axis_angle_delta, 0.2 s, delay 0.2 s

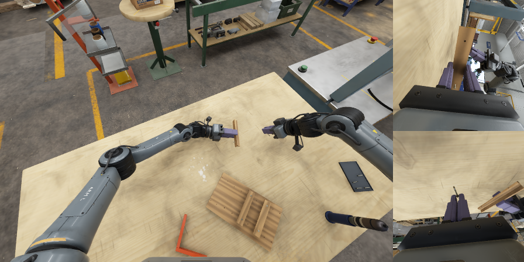R 518 -355 123, 36 26 -90, -57 82 1, 6. L 513 -197 88, -4 -99 -13, 0 -13 99, 28. Base. Head 0 64. Camera 222 0 721, 44 0 -90, 0 -100 0

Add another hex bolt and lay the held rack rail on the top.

right position: 2.9 8.9 1.2; rotation: 0.02 -0.02 1.00 22.8; gripper: 0.0
left position: 0.0 0.0 0.0; gripper: 0.0
base: 0.0 0.0 0.0
head: 0.1 0.0
